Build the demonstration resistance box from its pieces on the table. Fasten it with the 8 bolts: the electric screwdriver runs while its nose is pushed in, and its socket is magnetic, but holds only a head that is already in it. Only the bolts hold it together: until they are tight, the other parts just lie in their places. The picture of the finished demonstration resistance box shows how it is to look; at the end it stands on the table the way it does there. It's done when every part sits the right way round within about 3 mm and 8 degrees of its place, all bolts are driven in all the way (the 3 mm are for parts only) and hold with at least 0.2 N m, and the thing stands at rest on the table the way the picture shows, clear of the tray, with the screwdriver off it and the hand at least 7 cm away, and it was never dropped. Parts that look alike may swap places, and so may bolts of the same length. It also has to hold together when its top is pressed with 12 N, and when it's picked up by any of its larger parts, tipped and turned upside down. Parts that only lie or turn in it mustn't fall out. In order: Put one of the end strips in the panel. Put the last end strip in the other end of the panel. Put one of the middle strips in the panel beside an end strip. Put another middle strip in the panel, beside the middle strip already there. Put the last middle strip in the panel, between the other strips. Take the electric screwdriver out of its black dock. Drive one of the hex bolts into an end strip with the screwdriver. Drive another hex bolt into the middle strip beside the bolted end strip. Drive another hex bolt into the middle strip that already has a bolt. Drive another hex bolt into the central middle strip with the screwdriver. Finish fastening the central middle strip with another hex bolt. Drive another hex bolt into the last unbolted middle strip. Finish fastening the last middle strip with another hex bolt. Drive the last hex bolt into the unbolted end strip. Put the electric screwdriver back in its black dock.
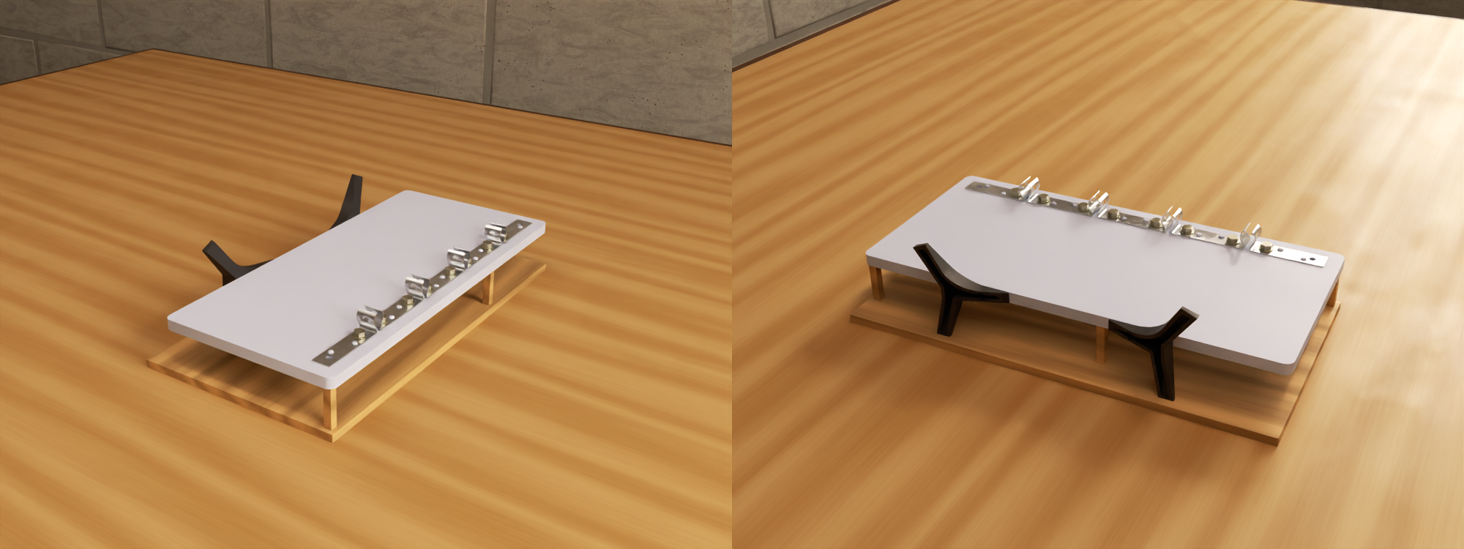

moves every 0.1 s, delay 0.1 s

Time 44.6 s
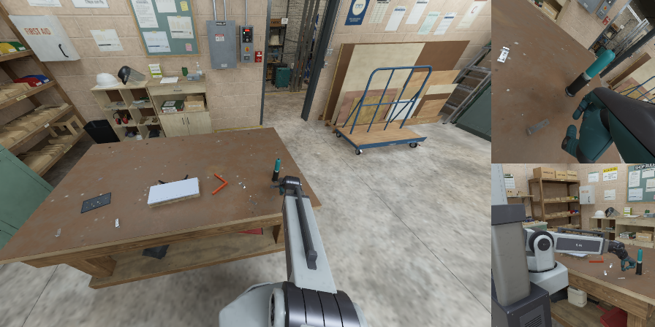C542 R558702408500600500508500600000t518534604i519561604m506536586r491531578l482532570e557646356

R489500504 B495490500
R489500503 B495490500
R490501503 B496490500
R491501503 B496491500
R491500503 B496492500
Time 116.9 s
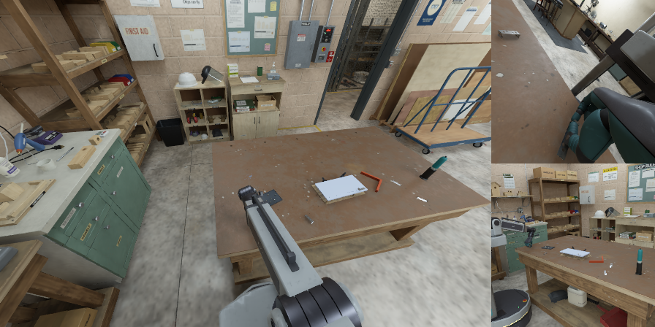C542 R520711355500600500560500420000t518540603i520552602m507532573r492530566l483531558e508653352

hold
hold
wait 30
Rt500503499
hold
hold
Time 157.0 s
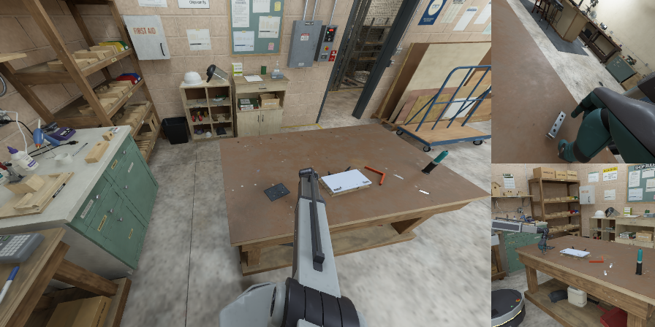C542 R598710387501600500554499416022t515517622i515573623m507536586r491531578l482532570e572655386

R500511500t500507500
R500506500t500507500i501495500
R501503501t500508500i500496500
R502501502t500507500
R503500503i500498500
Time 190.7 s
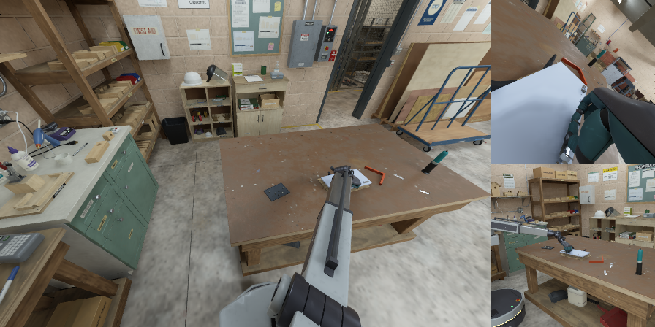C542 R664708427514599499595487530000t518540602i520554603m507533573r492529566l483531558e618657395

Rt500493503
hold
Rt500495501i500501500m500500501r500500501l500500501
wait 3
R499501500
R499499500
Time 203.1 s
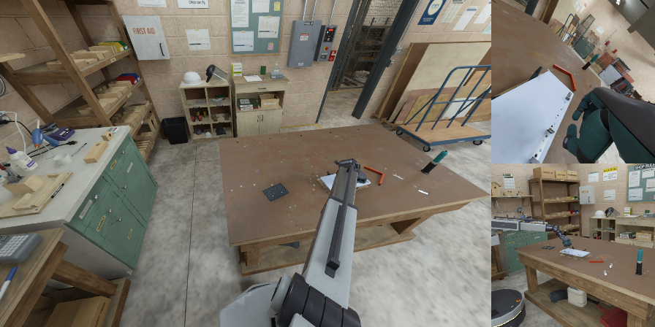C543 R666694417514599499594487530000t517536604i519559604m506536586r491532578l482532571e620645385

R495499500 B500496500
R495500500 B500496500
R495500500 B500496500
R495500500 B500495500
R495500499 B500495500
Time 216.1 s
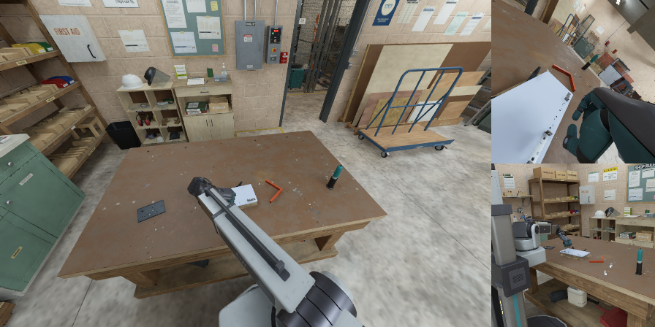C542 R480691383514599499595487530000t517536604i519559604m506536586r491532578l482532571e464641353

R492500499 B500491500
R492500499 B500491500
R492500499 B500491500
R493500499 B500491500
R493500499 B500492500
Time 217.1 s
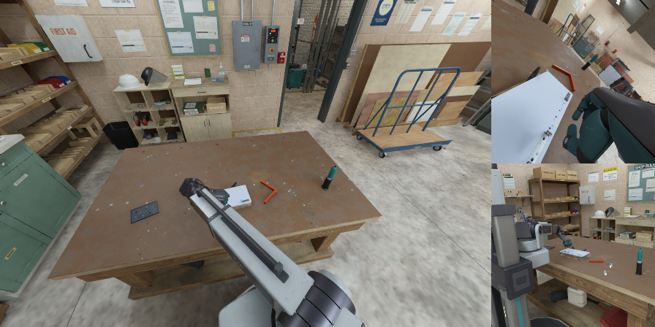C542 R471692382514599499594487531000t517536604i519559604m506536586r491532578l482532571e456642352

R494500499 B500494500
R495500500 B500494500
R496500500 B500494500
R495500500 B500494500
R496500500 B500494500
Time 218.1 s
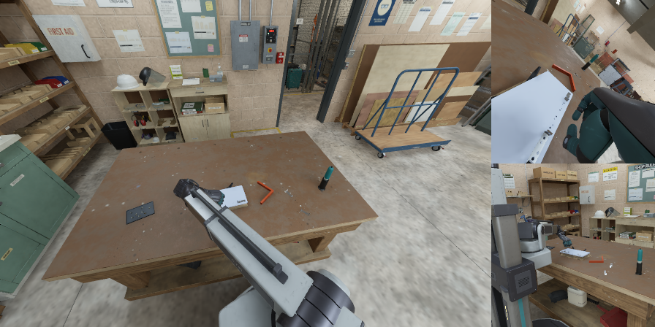C542 R462693381514599499594487531000t517536604i519559604m506536586r491532578l482532571e448643352

R498500500 B500497500
R498500501 B500497500
R498500501 B500497500
R499500500
R499500500 B500498500
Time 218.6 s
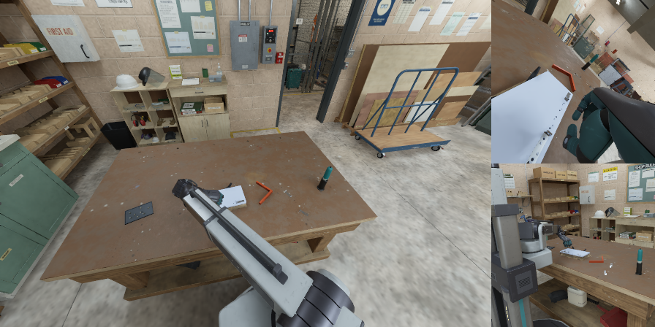C542 R459691382514599499595487529000t517536604i519559604m506536586r491532578l482532571e444641354

hold
R500499501 B500499500
B500499500
hold
R500500501
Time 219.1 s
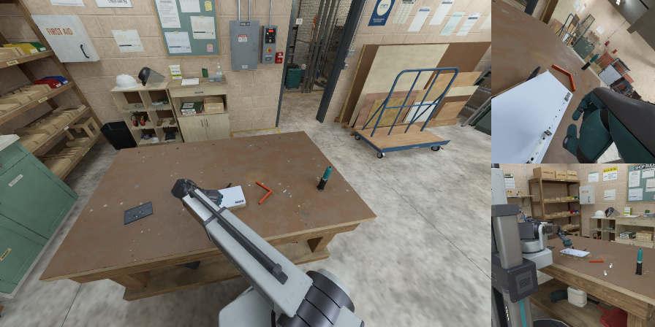C542 R458691382514599499595487529000t517536604i519559604m506536586r491532578l482532571e443641354

hold
hold
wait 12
R504500503t500498500i499502500
R509501507499499501500
R518501514498498502500
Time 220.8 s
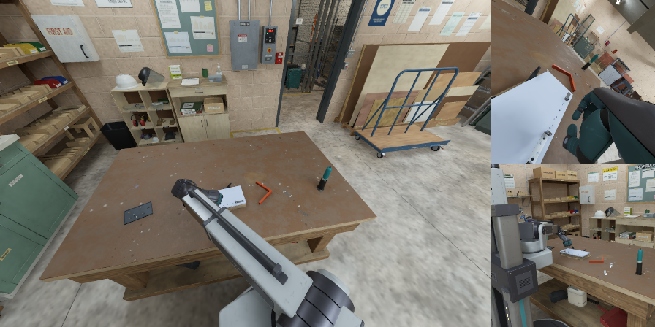C542 R459691384514599498595487530000t517535604i518561604m506536586r491532578l482532571e445641355

R528501520497497503500
R536502525497497505500
R543502528497496505500
R546502528497495505500
R547503526497495505500
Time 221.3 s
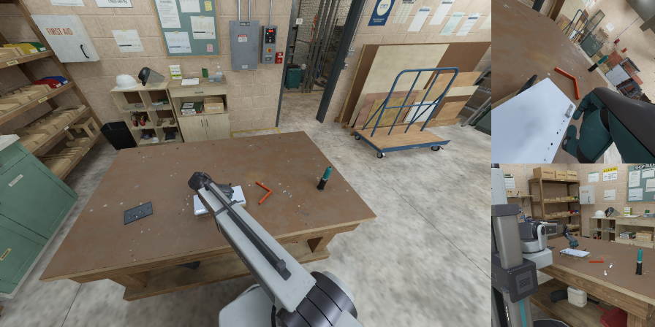C542 R478692396506600493593497537000t517534604i518561604m506536586r491532578l482532571e465639366

R549503524498495504500
R550503522499495504500
R551503520500495504500
R552503518500495503500
R552503516501495502500
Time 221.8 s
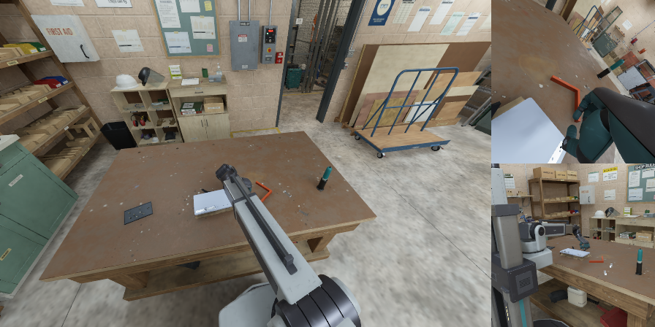C542 R502694406499599490589505544000t517534604i518561604m506536586r491532578l482532571e492639373

R552504515501495502500
R552504512501495502500
R552504510502495502500
R553504508502495501500
R554504506502496500500
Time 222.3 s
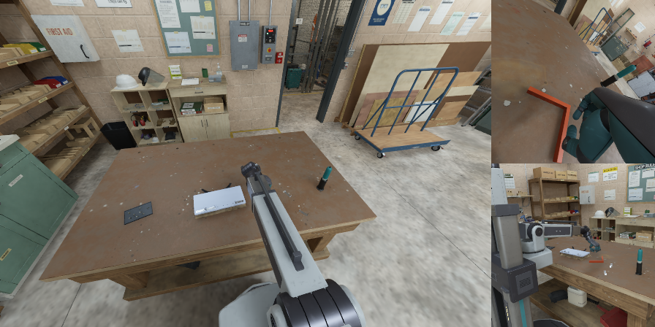C542 R530696412495600491585509553000t517534604i518561604m506536586r491532578l482532571e517640375

R554503503503496499500
R555503501503496499500
R554503499503496499500
R553503497503496498500
R549502495503496497500
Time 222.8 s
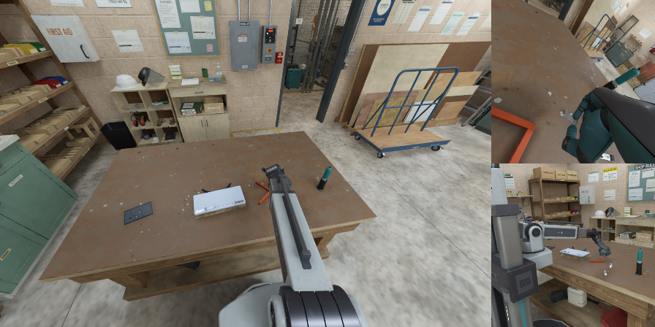C542 R558698413496600495580506559000t517534604i518561604m506536586r491532578l482532571e541642371

R544503494503496497500
R534503495503497498500
R523502497
R512500499
R505500500500500499500
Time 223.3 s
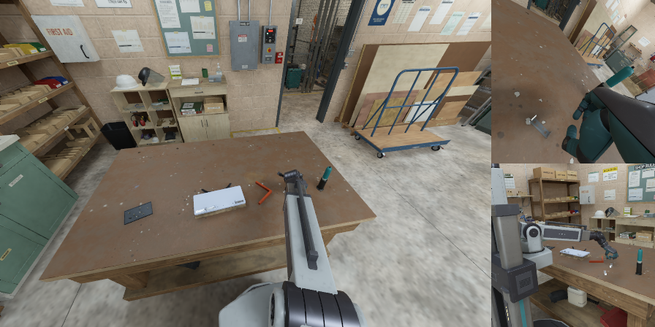C542 R577699410499600499577501563000t517534604i518561604m506536586r491532578l482532571e554643366

hold
hold
hold
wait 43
R499501501500499500500
R498501500498497500500
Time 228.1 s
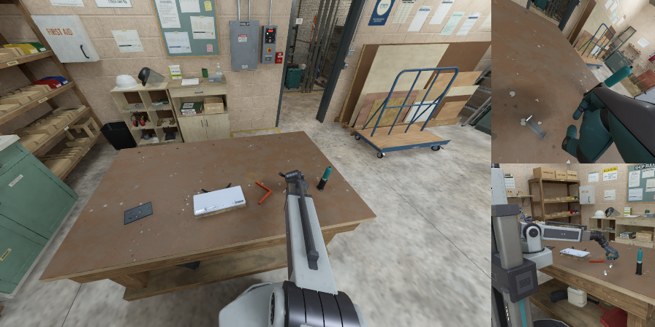C542 R577699410500600499576501564000t517534604i518561604m506536586r491532578l482532571e554643366

R497502500496493501500
R494504500493487503500
R492506501491481505500
R490507501491477506500
R489508502491475506500
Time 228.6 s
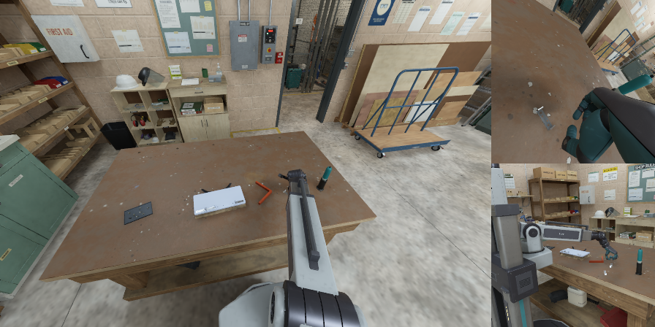C542 R573701410496599486556514581000t517534604i518561604m506536586r491532578l482532571e558643368

R489508503493473505500
R490508505495472506500
R491508506498472506500
R491507508501472505500
R491507509503472505500
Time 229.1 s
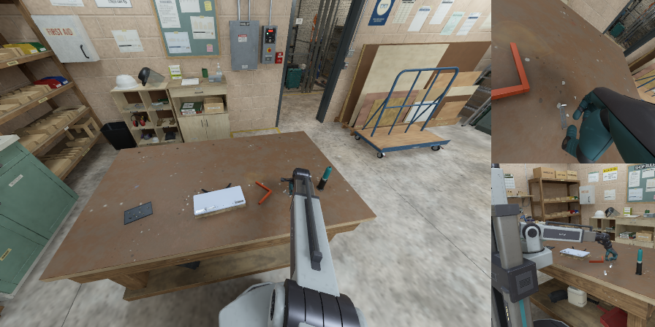C542 R567705413498598478502522598000t517534604i518561604m506536586r491532578l482532571e564645373

R493507511505472505500
R494507513508472504500
R495508514510474503500
R497507513510477503500
R498506512510481502500
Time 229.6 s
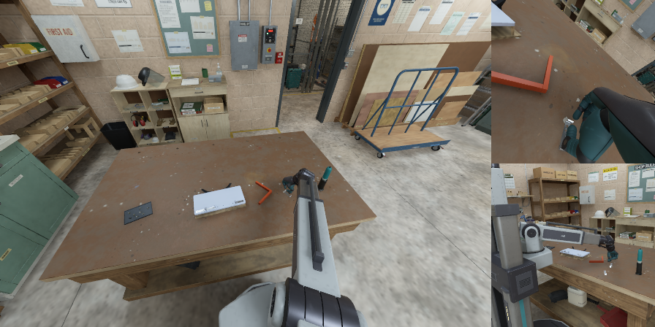C542 R565709419500600491459508591000t517534604i518561604m506536586r491532578l482532571e572651377

R498504509508487501500
R499503505505493501500
R500502502502497501500
hold
R500500501500500500500
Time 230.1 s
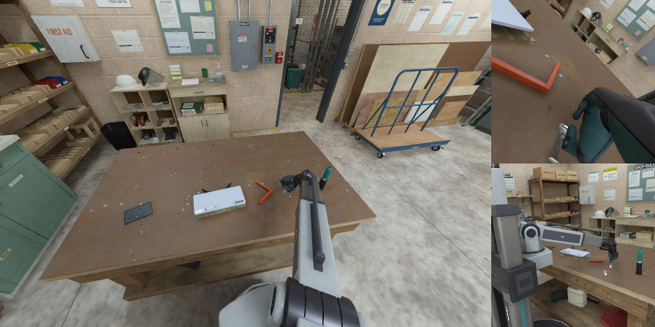C542 R564710422500600500447500585000t517534604i518561604m506536586r491532578l482532571e574653378

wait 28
R500502500
R500505500
R501509500
R501512501
R501513501
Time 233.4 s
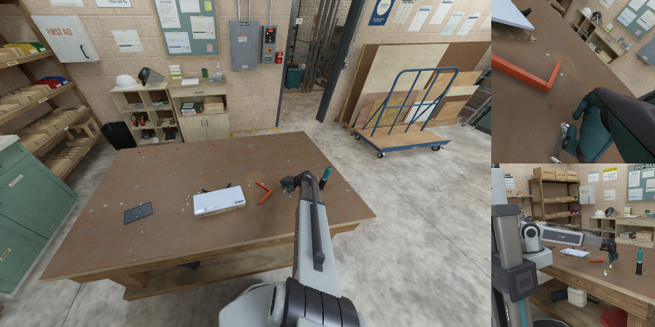C542 R565713422500600499447500585000t517534604i518561604m506536586r491532578l482532571e575656378

R501513501
R500511500
R500507500
R500504501
R500502501
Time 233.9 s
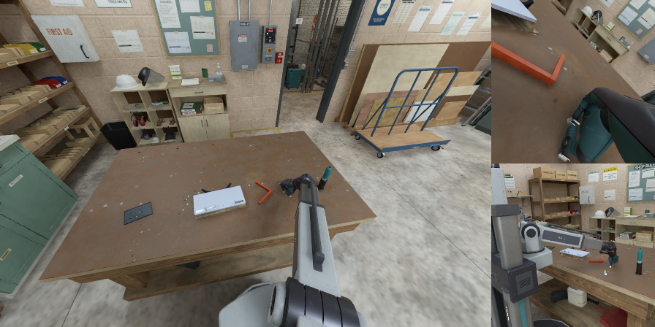C542 R565718422500600500447500585000t517534604i518561604m506536586r491532578l482532571e575660378

hold
Rt500502500i500498500
Rt500505500i500496499
hold
Ri501496499
Rt500502500i500496499
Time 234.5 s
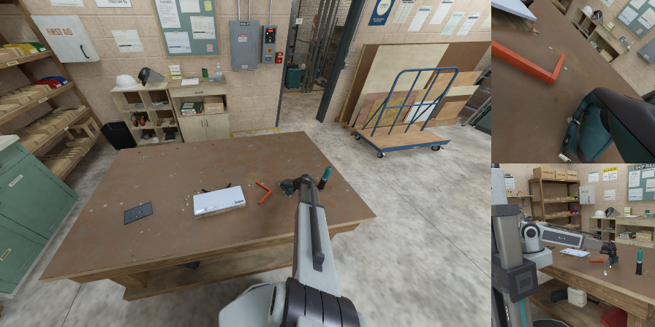C542 R565718422500600500447500585000t517538604i519558603m506536586r491532578l482532571e575660378

Ri500496499
Rt500502500i500497499
Rt500502500i500500501
Rt500503500i500501500
Rt501500499i501498499r500499499
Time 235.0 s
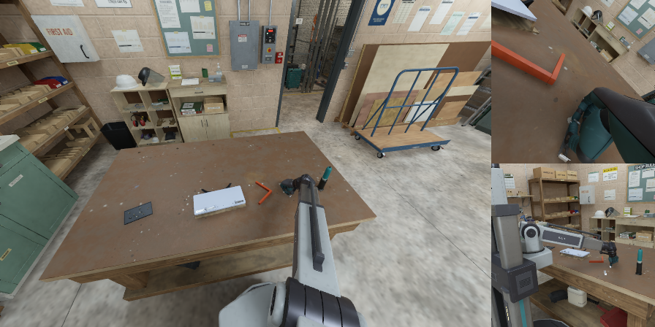C542 R565718422500600500447500585000t517541604i519555603m506536586r491532578l482532571e575660378

Rt501501498i501495497m500499496r500499496l501499496
R500500501m500498496
R500498501t500503498m500498496r500499496
R500496500m500498496r500499496l501499496
R500494500m500499496r500499496
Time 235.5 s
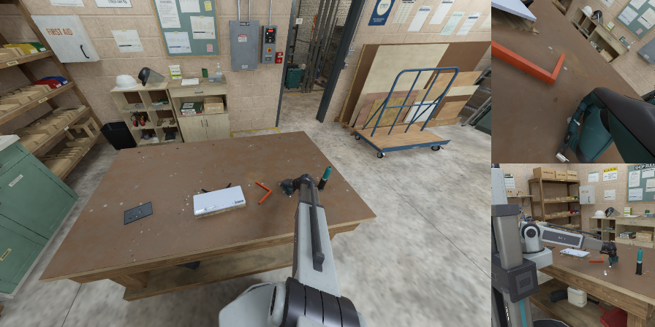C542 R565717422500600500447500585000t518540603i520553602m506534581r491530574l483531566e575660378

R500491501m500499496r500499496l501500496
R500488501m500499496r500499496l501500497
R500488500m500499496r500499496l501500497
R500490500m500499496r500499496l500500497
R500494501r500500496
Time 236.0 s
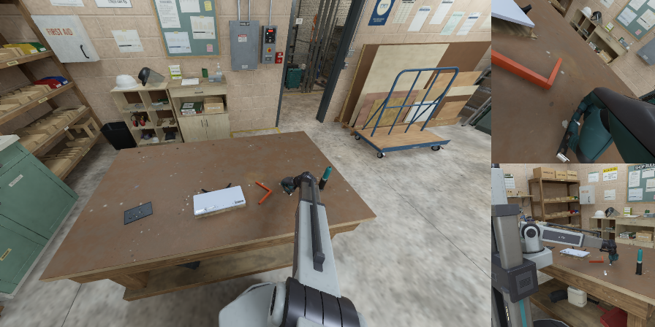C542 R565712422500600500447500585000t518540603i520553602m506532576r492529569l483531561e575655378

R500497501m500500497
hold
R500499501r500501498
hold
hold
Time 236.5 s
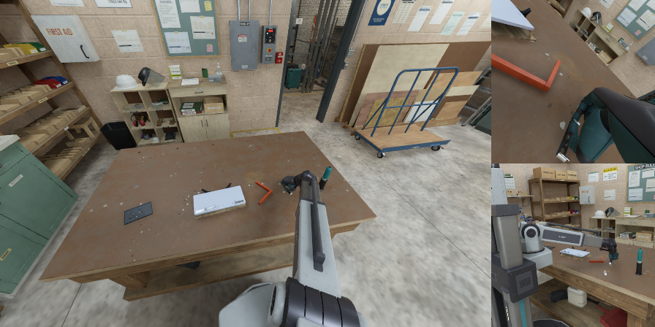C542 R565711422500600500447500585000t518540603i520553602m507532572r492530565l483531559e575654378

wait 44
R499499500
R498496500499500500500
R495491499498501501500
R487486498495502501500
R478483497492504502500
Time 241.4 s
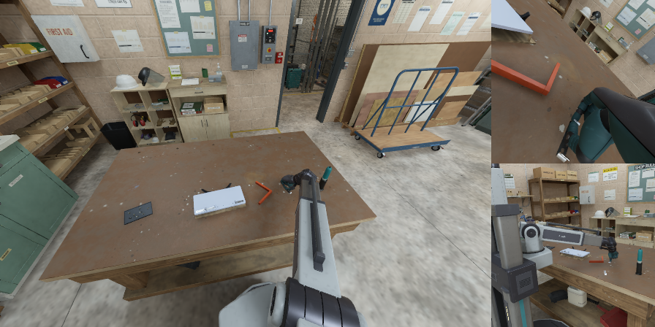C542 R562707421499600496449503586000t518540603i520553602m507532572r492530565l483531559e572651378

R468481495488506502500
R460481492485508502500
R456483490484510501500
R454487489483511500500
R454488488483513498500
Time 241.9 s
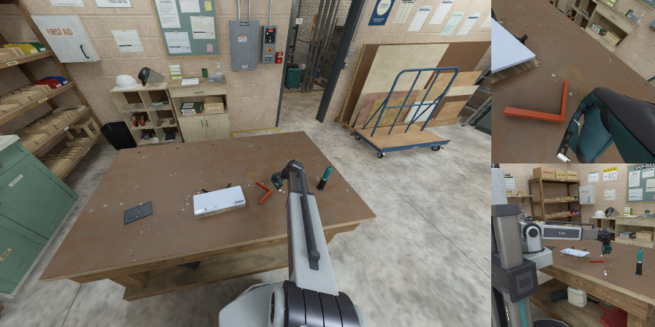C542 R541698416494595471463525589000t517540603i520553602m507532572r492530565l483531559e554640383

R454489487483515496500
R455489486484517494500
R455490485485518493500
R456491484487520490500
R457493485489521488500
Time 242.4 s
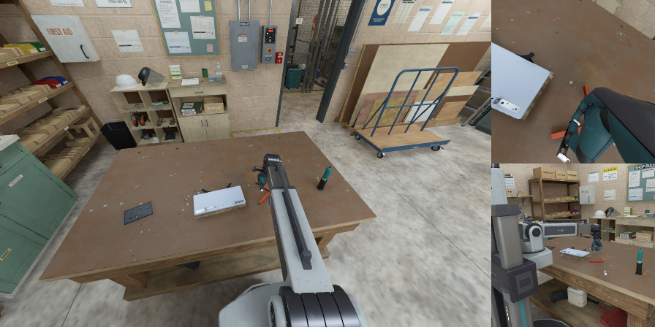C542 R514691406491584446501554584000t517541603i520553602m507532572r492530565l483531559e527633385

R460495485492521487500t501503499
R462497485495522485500
R465499486498522484500
R467500488501522484500
R469501489505521485500
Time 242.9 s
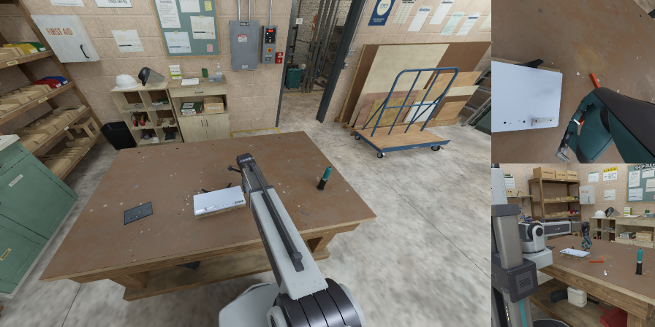C542 R496690399492583445545552573000t518541603i520553602m507532572r492530565l483531559e499631381

R470502489507520485500
R472503489509520485500
R474505490512520485500
R475507491514518486500
R476508491516517487500
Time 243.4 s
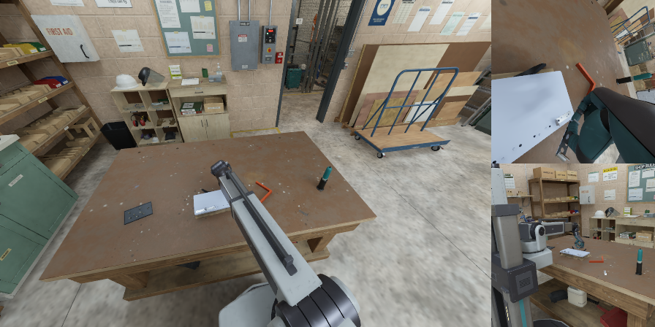C542 R482693394500593464580522557000t518541603i520553602m507532572r492530565l483531559e474636371

R477509492518517489500
R478511492519515490500
R480512493518513492500
R484512494515510494500
R490509496510507496500
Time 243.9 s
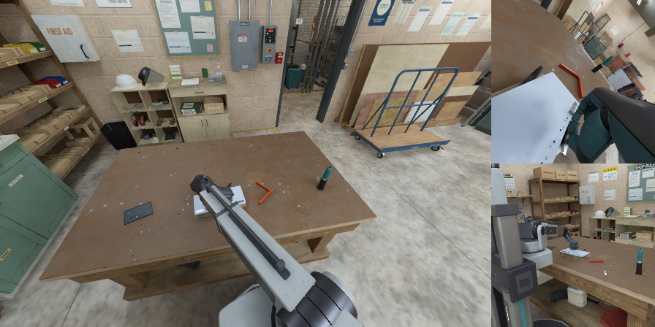C542 R470699390513599497593489534000t518541603i520553602m507532572r492530565l483531559e456646361

R494506498506504498500
R497503499503502499500
R500501500
hold
R501500501
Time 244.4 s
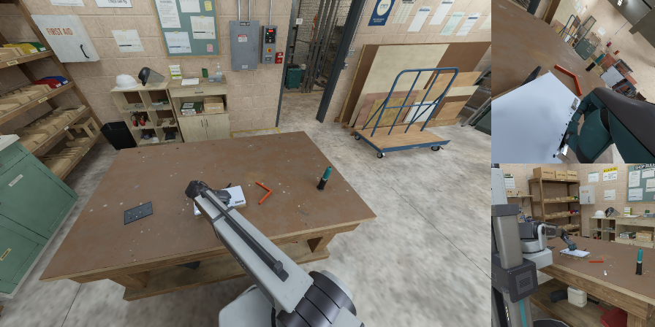C542 R469700390514599500594486531000t518541603i520553602m507532572r492530565l483531559e453649359

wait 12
Rt500503498
hold
hold
hold
Rt500503499
hold
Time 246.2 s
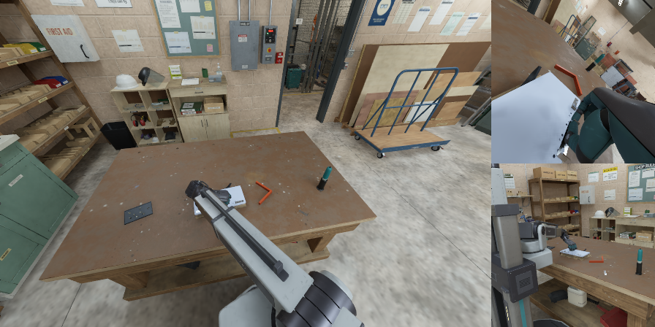C542 R469700390514599500594486531000t518541603i520553602m507532572r492530565l483531559e453649359

hold
hold
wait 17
Rt501503498
hold
hold
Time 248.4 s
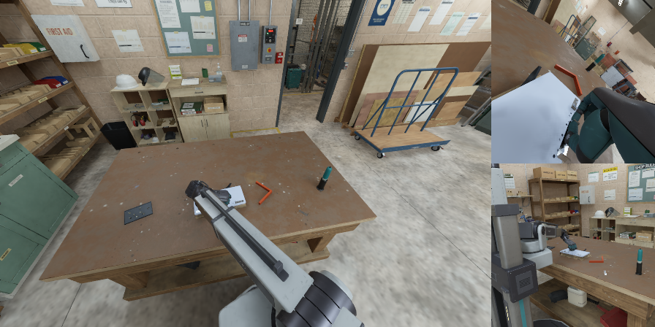C542 R469700390514599500594486531000t518541603i520553602m507532572r492530565l483531559e453649359

hold
hold
Rt500503498
hold
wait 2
R501502500500501500500
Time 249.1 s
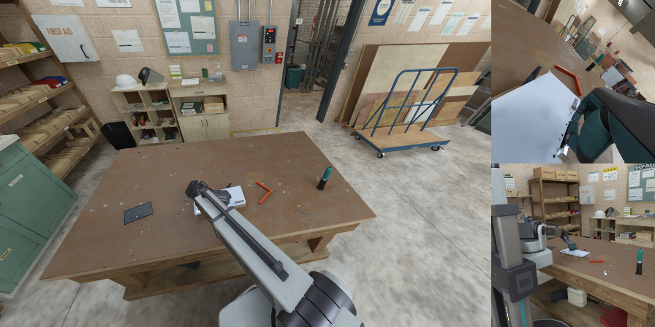C542 R469700390514599500594486531000t518541603i520553602m507532572r492530565l483531559e453649359

R500505499500502500500
R500508498
R500510499499501500500
R500510500
R500508500
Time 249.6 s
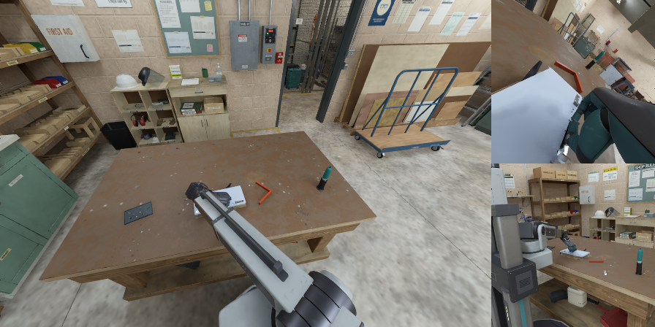C542 R469705389514599499595486529000t518541603i520553602m507532572r492530565l483531559e452653360

R500505500
R501504501
hold
R502502501
hold
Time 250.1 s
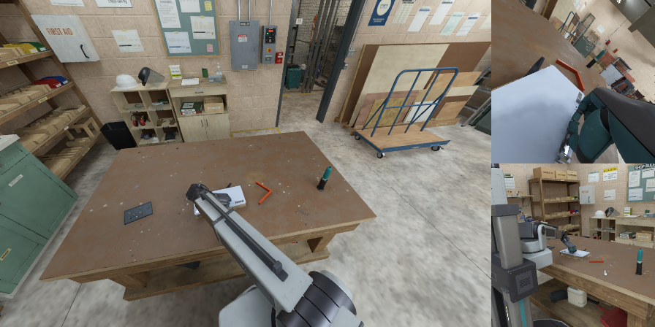C542 R469707389514599499595487529000t518541603i520553602m507532572r492530565l483531559e452654360

R501501501
hold
R500500501
R499500501
R499501500
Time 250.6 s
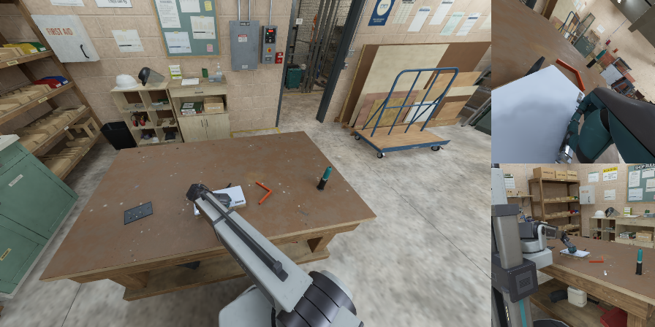C542 R469707389514599499595487529000t518542602i520552602m507532572r492530565l483531559e452654360

hold
R501500500t500501500
R502500500
hold
R502501501
